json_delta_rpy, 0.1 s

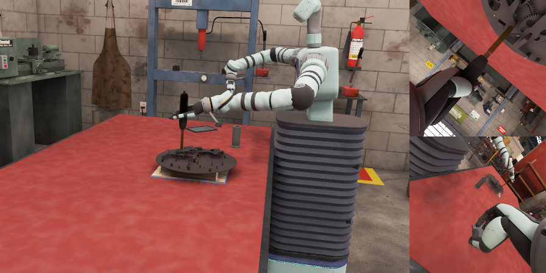R 439 -280 152, 0 0 -100, 0 100 0, 1, tips 15 29 90, 15 50 92, 6 37 62. L 568 523 202, 64 76 -13, -73 65 23, 0, tips 20 -58 97, 16 -61 105, 4 -33 103. Base. Camera 225 1936 501, 15 -96 -25, -98 -17 5

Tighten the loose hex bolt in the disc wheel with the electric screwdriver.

{"left": {"position": {"x": 0.9, "y": 0.0, "z": -0.6}}}
